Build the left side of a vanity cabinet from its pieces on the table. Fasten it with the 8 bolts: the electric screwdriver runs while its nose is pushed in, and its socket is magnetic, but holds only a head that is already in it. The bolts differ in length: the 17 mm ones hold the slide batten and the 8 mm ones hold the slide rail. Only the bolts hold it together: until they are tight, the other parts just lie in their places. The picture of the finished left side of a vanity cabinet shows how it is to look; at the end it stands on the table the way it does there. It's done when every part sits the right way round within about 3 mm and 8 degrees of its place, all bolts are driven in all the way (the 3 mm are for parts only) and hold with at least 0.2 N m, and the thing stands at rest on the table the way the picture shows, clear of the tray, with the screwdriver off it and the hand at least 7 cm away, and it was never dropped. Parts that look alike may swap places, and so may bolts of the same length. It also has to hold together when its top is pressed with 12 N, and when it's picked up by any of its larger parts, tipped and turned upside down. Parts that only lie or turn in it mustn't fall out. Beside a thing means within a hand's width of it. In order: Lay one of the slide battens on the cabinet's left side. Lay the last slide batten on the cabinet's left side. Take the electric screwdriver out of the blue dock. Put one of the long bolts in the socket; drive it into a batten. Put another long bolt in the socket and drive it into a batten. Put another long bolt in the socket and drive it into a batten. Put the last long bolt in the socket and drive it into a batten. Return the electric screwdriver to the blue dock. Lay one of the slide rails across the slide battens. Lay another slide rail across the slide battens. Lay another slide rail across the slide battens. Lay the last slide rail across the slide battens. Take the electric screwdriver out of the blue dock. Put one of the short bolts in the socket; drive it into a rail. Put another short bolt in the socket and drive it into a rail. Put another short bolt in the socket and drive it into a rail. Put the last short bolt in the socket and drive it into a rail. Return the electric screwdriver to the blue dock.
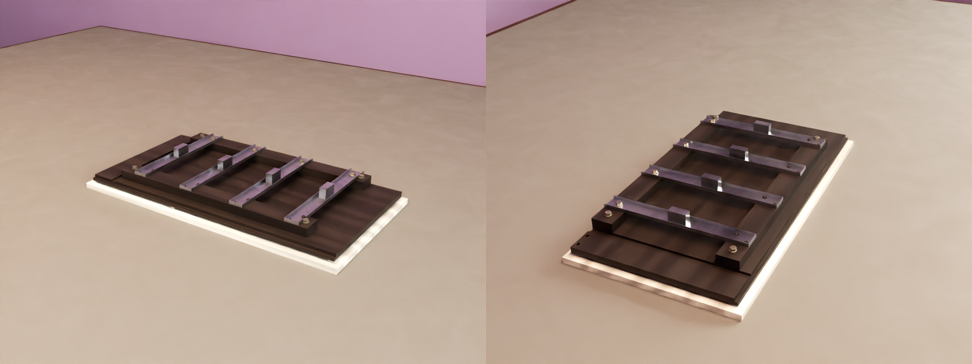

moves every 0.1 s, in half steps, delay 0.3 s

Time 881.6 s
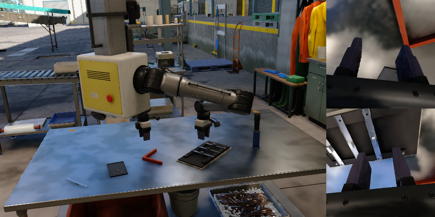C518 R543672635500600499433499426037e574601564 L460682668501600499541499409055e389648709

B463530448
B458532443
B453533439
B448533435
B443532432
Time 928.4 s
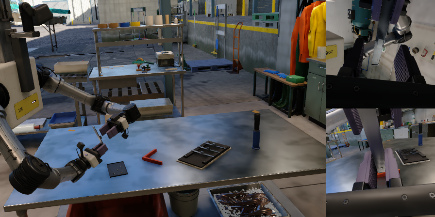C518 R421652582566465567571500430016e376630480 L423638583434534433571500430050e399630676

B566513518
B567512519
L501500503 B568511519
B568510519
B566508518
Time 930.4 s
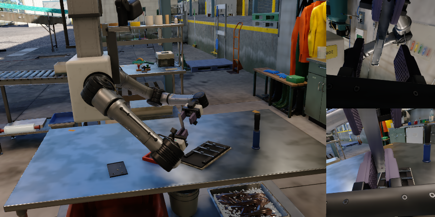C518 R517652615553465578583500444016e494630507 L518638616447534422583500444050e479630703

hold
hold
hold
hold
hold
hold
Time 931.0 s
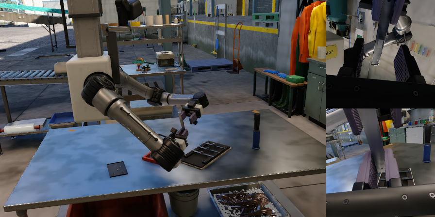C518 R517652615553465578583500444016e494630507 L518638616447534422583500444050e479630704

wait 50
L500500500500500500485
L497502497
L494504492
L489506483
L485510478503500499500
L485510478
L486508480
L488506485
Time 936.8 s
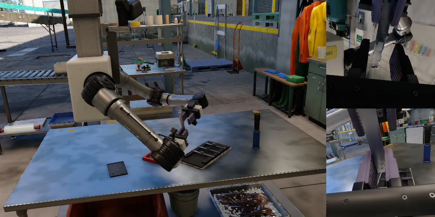C518 R517652615553465578583500444016e494630507 L517639614447534422583500444035e479631703

L493504489
L498502495
hold
L500500500500500500465
hold
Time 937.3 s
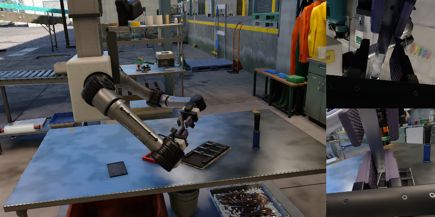C518 R517652615553465578583500444016e494630507 L513641610447535423583500444035e479632701

hold
hold
hold
hold
hold
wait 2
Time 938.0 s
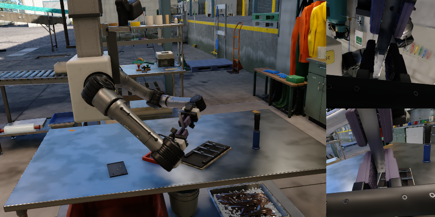C518 R517652615553465578583500444016e494630507 L513641609447535423583500444016e479632701

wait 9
R500500500500500500523
hold
hold
hold
hold
hold
hold
R498502495
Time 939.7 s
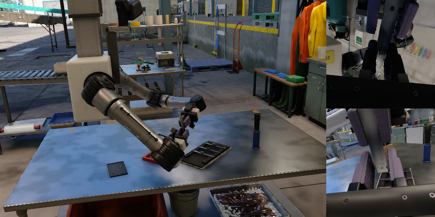C518 R517652615553465578583500444029e494630507 L513641609447535423583500444015e479632701

R493504489
R485510478 L501500503
R477514464 L504498508
R475510449 L508494513
R482502436 L512492519501500498500
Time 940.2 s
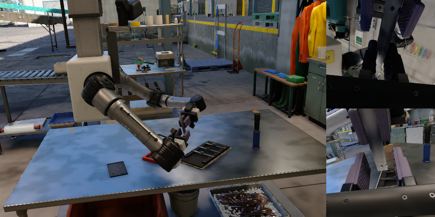C518 R517653614553465578583500444039e493630506 L513641609447535423583500444015e479632701

R490492425 L515492518501502492500
R497480416e481454434 L512494515501506485500
R502474410 L507500509502508477500
R505472408 L506506506504510472500
R502474410 L502508505503514467500
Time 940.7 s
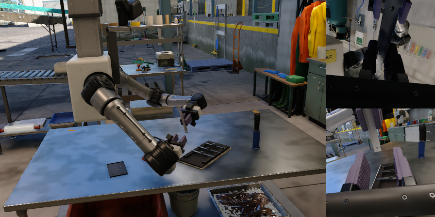C518 R511654599553465578583500444039e487627494 L516640613448537423582498443015e479631703

R501476411 L503510503503516467500
R503476412 L503512503503516467500
R504474410e459444447 L504514506505516468500
R503476412 L506514508505516468500
R503476418 L506516506504518470500
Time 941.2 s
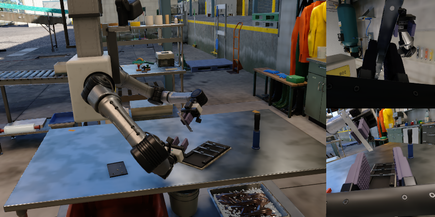C518 R512647574553465578583500444039e478612475 L517641615452552429572478434015e481628704

R502480433 L506518506504520470500
R502486452 L506520508506520470500
R500494475500502500500 L507522511506522470500
R501498492 L509524512506522470500
L509524510507522473500
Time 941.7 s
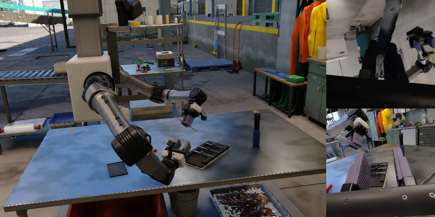C518 R513641552553465578583500444039e466599462 L519645616459568439551462423015e482625704

L509526512509524474500
L511528512509524475500
L511530512509524475500
L511532512509526475500
L511532512509526475500
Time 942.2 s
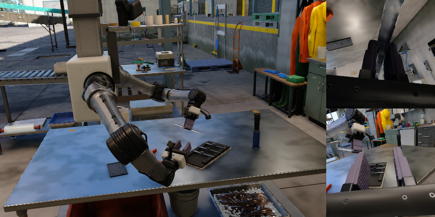C518 R513640548553465577582500443039e464597461 L521652619467582452522458412015e484624704

L512534513510526478500
L512536515512526479500
L514538515514528479500
L514538515514528479500
L514540515513528481500
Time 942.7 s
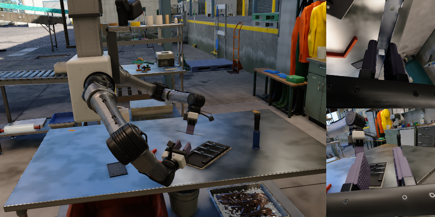C518 R513640548553465577582500443039e464597461 L524661623477591466491464407015e485623703

L513544517513528481500
L515546518514528484500
L515546518514530484500e506496494
L515546518514528484500
L517548519515526486500
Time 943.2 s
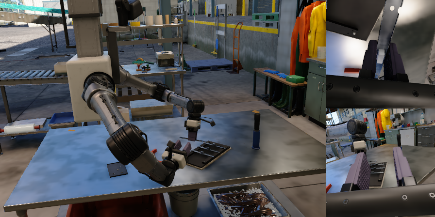C518 R513640548553465577582500443039e464597461 L527672627488598483461479410015e486623702

L512550515512522491500
L509548510508514494500
L504540506506506496500
L502526501
L500514500
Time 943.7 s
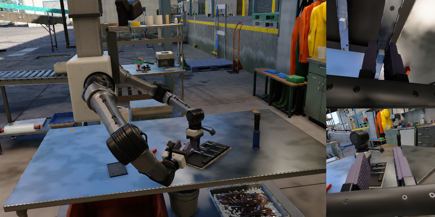C518 R513640548553465577582500443039e464597461 L531685632498600497437497422015e487623699

hold
hold
hold
hold
hold
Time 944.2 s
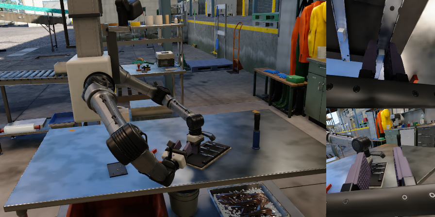C518 R513640548553465577582500443039e464597461 L532692632500600500435500424015e486626697

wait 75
L500504500
L501514498
L501524498
L501530498
L501530498499502497500
L501524498
L499516497500500500500
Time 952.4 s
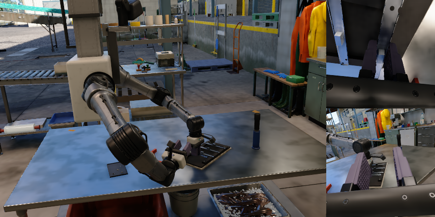C518 R513640548553465577582500443039e464597461 L532696632499600500435500424015e486627696

L501510498
L502508501
L500508500
hold
L500504500
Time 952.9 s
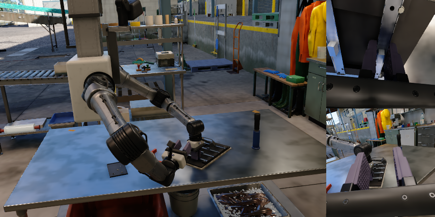C518 R513640548553465577582500443039e464597461 L532701632500600500435500424015e485629694

hold
hold
hold
hold
hold
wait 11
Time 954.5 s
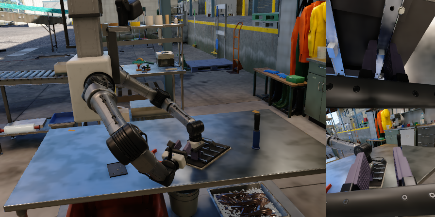C518 R513640548553465577582500443039e464597461 L532701632500600499435500424015e485630694

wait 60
L500504500500500500521
hold
hold
hold
hold
hold
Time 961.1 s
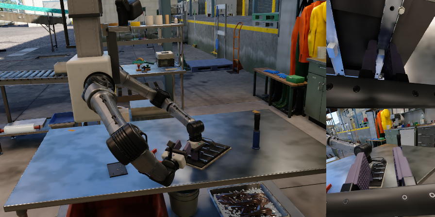C518 R513640548553465577582500443039e464597461 L532701632500600499435499424015e485630694

hold
L500498500
L500494500
L500482500
L502470501
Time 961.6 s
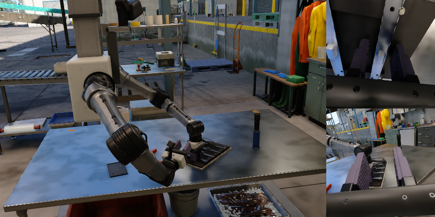C518 R513640548553465577582500443039e464597461 L532702632500600499435500424036e485630694

L502460501e510478514
L500452500
L498456499
L498468499
L500482500
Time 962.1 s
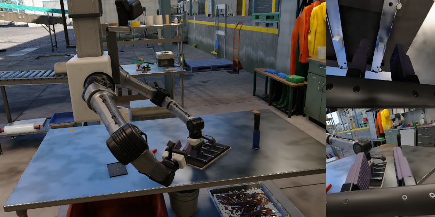C518 R513640548553465577582500443039e464597461 L532695632500600499435500424036e486627696

L500492500
hold
hold
hold
hold
